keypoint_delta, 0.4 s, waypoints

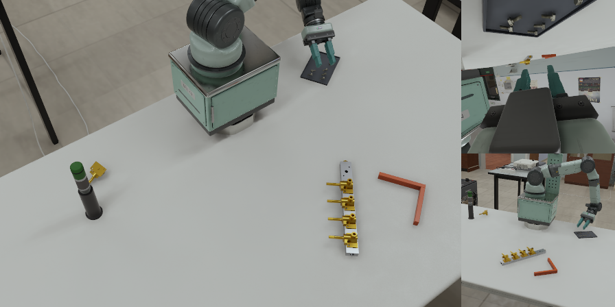R 306 1190 1304, 23 45 -86, 96 4 27, 38. Camera 1276, 0 79 61, 100 0 0

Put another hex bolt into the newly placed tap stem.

R490520584511527516509523522
